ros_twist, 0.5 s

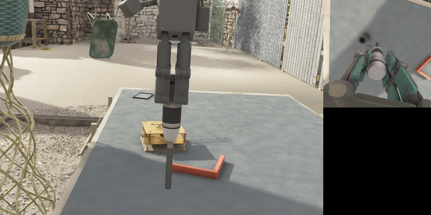R 662 -627 309, -1 0 -100, 2 100 0, 30. Camera 646 -1186 428, 0 97 -26, 100 1 5

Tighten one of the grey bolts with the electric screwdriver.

twist: {linear: {x: -0.022, y: 0.154, z: -0.005}, angular: {x: 0.01, y: -0.01, z: 1.16}}
gripper: {position: 0.010}
